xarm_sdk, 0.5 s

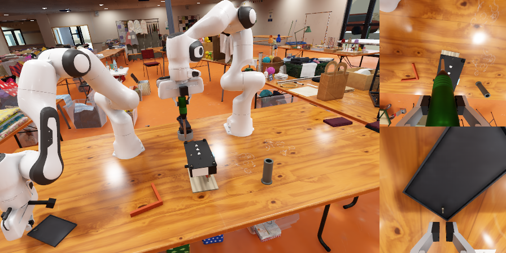R 511 -703 41, 0 0 -100, 100 9 0, 9. L 304 -56 345, 0 0 -100, -9 100 0, 35. Camera 1190 -217 651, -88 19 -43, 24 97 -7
right.set_servo_cartesian([510.9, -702.9, 41.2, -179.9, -0.3, 95.3])
right.set_gripper_position(95)
left.set_servo_cartesian([304.3, -55.6, 345.1, -179.9, 0.1, -174.9])
left.set_gripper_position(376)

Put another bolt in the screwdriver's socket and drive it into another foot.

right.set_servo_cartesian([511.1, -702.7, 41.3, -179.9, -0.2, 95.3])
right.set_gripper_position(101)
left.set_servo_cartesian([302.7, -56.2, 335.9, -179.9, 0.1, -174.9])
left.set_gripper_position(270)
